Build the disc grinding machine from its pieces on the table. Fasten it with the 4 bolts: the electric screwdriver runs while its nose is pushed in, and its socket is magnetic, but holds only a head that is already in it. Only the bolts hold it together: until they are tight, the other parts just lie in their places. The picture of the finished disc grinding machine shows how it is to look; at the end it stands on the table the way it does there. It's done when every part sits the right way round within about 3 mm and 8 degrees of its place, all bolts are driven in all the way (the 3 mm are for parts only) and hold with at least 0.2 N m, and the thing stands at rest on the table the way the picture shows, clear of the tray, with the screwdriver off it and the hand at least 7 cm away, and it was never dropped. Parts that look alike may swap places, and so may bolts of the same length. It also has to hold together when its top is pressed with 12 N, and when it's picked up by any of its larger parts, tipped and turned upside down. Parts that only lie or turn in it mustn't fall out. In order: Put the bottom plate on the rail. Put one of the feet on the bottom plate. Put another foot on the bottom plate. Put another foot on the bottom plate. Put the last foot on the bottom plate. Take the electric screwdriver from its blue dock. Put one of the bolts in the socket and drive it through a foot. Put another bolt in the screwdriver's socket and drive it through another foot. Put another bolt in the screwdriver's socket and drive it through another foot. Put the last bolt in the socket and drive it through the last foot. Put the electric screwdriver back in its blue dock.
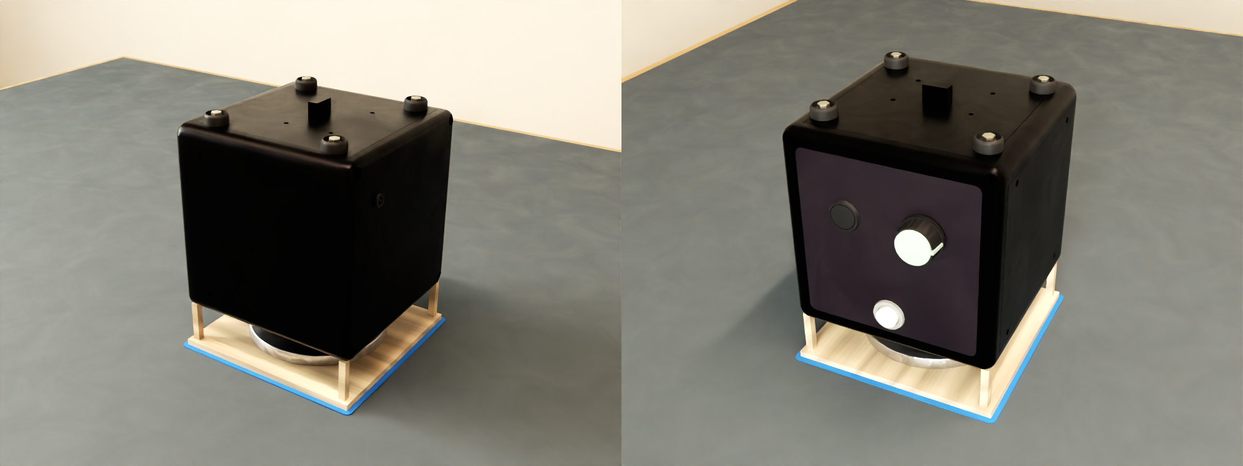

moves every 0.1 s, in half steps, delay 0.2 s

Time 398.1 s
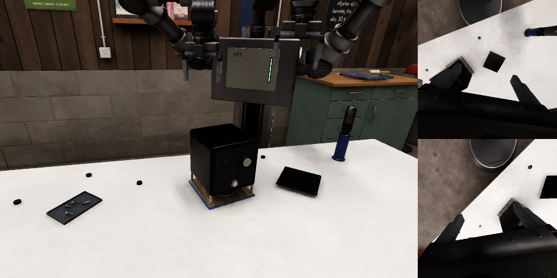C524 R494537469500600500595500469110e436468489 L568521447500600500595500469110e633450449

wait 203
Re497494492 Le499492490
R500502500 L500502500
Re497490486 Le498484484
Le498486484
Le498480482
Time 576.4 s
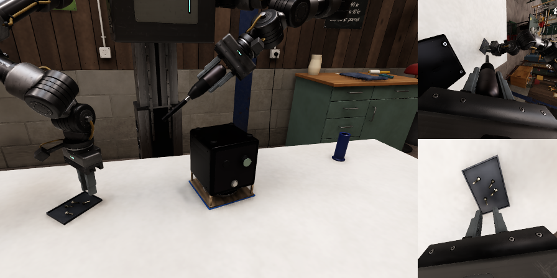C524 R418602391500600500419500559024e363505389 L494530409424561476435428523036e596474464

hold
L494502501500500502500
hold
L500498500
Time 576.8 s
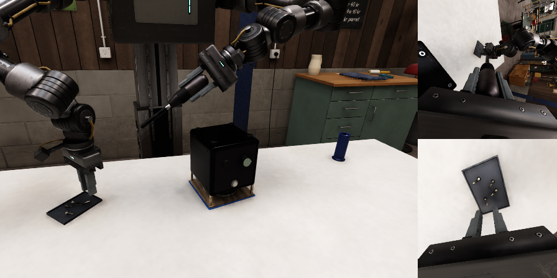C524 R418602391500600500419500559024e363505388 L485535406422557475438427528036e590481458

L500498500498500502500
hold
hold
hold
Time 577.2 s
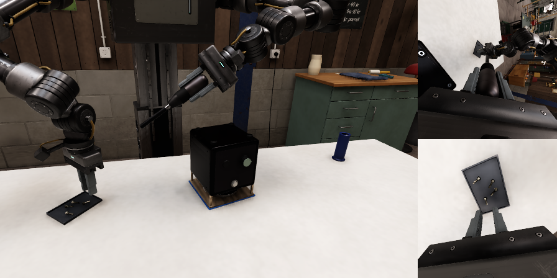C524 R418602391500600500419500559024e363505388 L485535406421556475439426528036e590481458

hold
L500498500
hold
hold
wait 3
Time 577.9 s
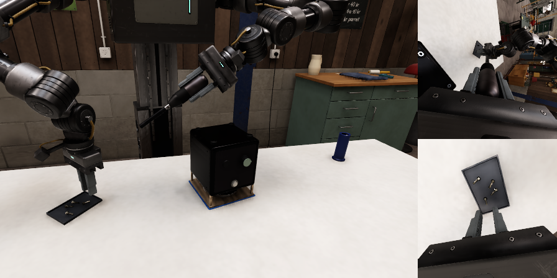C524 R418602391500600500419500559024e363505388 L485535406421556475439426528036e590481458

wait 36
R500504498500500500487
R497512494500504500500
R495520492500508500500
R493524493500508500500
R495524494500506500500
R498522496
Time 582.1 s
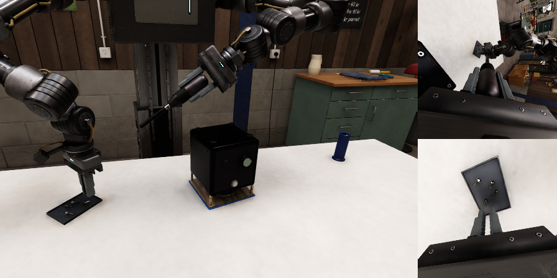C524 R418604390500600500421500561011e363506389 L485535406421556475439426528036e590481458

R500518498
R498516500
R498512502
hold
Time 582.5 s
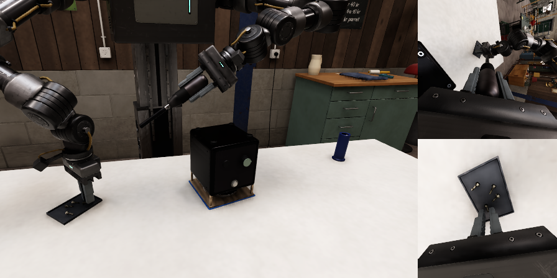C524 R417608389500600500422500563011e364508390 L485535406421556475439426528036e590481458

R500502500
R500500500500500500489
hold
hold
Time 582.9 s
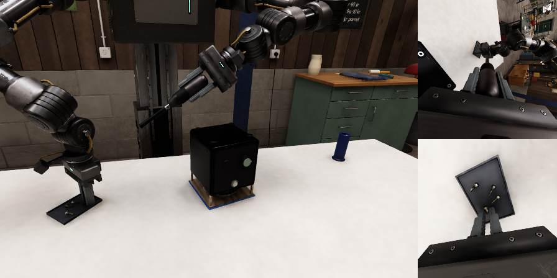C524 R417610390500600500422500563011e364509390 L485535406421556475439426528036e590481458

hold
hold
hold
hold
hold
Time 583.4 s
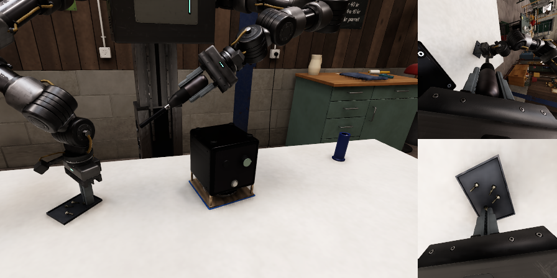C524 R417610389500600500422500563003e364509390 L485535406421556475439426528036e590481458

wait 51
R500496500
R500484500
R500472500500496498500
R502462502501484494500
R505456506503466490500
R509448507504442483500
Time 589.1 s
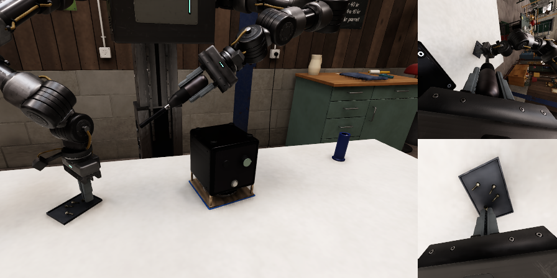C524 R417607389501600500421501561003e363508390 L485535406421556475439426528036e590481458

R513442509503424476500
R519438510501414472500
R525436509497414470500e462452502
R529434509493414469500
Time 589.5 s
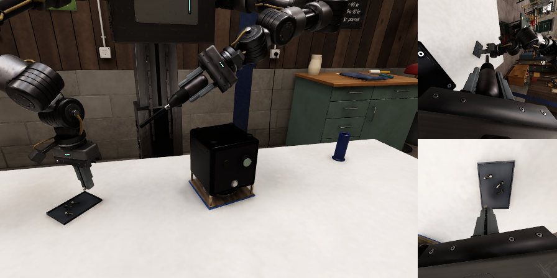C524 R419596391512599505404510525003e357501389 L485535406421556475439426528036e590481458

R533432507488414467500
R537434508486416465500
R539436506482418464500
R541440508480418462500
